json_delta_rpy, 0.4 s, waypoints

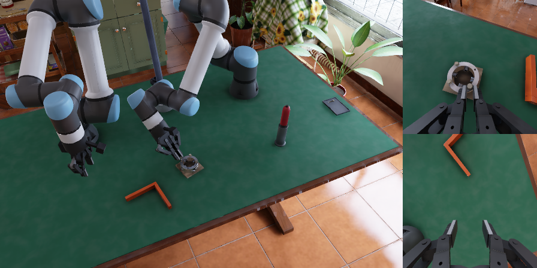R 430 -400 962, 1 0 -100, 87 -50 0, 46. L 390 -66 826, 57 33 -76, 50 -86 0, 11. Camera 1264 -281 1825, -66 25 -71, 38 92 -4

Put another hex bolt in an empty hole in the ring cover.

{"right": {"position": {"x": -0.1, "y": -0.2, "z": 0.0}}, "left": {"position": {"x": 1.8, "y": -0.3, "z": 0.2}, "rotation": {"roll": 0.0, "pitch": 0.1, "yaw": 0.0}, "grip": 0.08}}
